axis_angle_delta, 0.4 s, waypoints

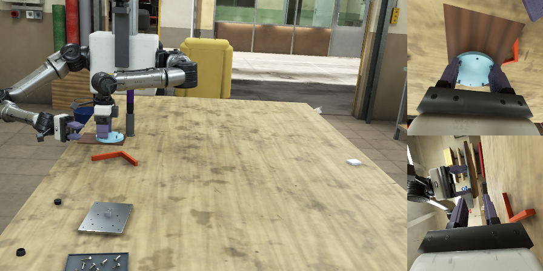R 520 -102 127, 54 84 0, 0 0 -100, 32. L 590 4 155, 1 0 -100, -100 0 -1, 61. Base. Camera 2062 263 633, -95 6 -31, 4 100 6

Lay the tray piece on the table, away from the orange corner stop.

right position: 0.8 1.3 0.1; rotation: 0.21 -0.98 0.00 0.5; gripper: 2.6
left position: 0.0 0.0 0.1; rotation: -0.01 0.53 -0.85 0.2; gripper: 5.1
